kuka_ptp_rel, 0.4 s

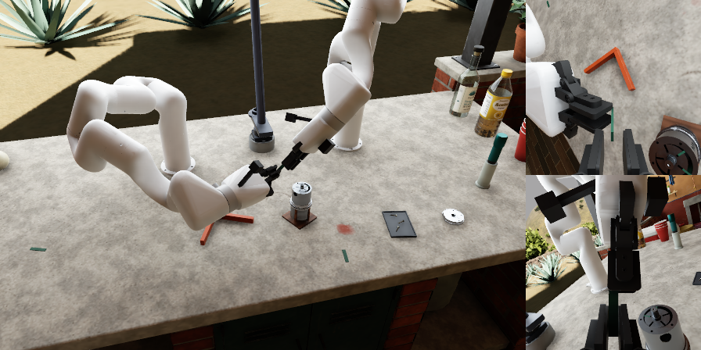R joints 120 -69 -108 121 25 65 -97, 431 -77 196, -46 89 3, 82 43 -37, 9. L joints 65 -6 -31 133 51 40 -149, 423 -14 225, 0 -65 -76, -57 62 -53, 17. Camera 1367 -335 930, -77 19 -61, 24 97 0

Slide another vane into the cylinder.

R: GRIP(0.0)
L: PTP_REL {A1 0.15, A2 0.44, A3 0.14, A4 -0.07, A5 0.61, A6 -0.24, A7 -0.33}
